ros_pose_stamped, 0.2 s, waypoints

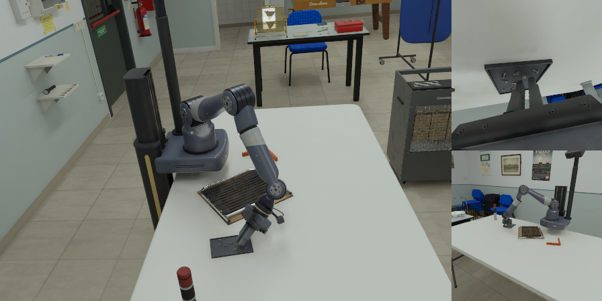R 259 -488 27, -60 -38 -71, 54 -84 0, 10. Base. Camera 399 -1564 986, -13 87 -48, 99 9 -10
pose: {position: {x: 0.2591, y: -0.4878, z: 0.0269}, orientation: {x: 0.888, y: 0.259, z: -0.366, w: 0.106}}
gripper: {position: 0.0101}
base: {forward: 0.0000, left: 0.0000, turn_left: 0.000}

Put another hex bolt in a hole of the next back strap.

pose: {position: {x: 0.2595, y: -0.4873, z: 0.0233}, orientation: {x: 0.888, y: 0.259, z: -0.366, w: 0.106}}
base: {forward: 0.0001, left: 0.0001, turn_left: 0.000}
